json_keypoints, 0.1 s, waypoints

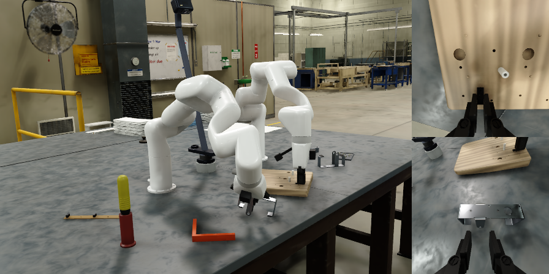R 572 -343 87, -46 56 -69, 86 46 -20, 30. L 544 17 63, 0 1 -100, -43 90 0, 10. Camera 1361 -1286 538, -71 68 -19, 69 72 -4
{"right": {"points": [626.9, -410.0, 169.8, 550.4, -354.6, 91.7, 593.2, -331.8, 81.7]}, "left": {"points": [543.9, 16.1, 183.2, 537.6, 30.4, 63.2, 550.5, 3.2, 63.1]}}

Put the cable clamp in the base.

{"left": {"points": [544.5, 16.7, 182.5, 540.4, 26.4, 62.6, 549.0, 8.3, 62.5]}}
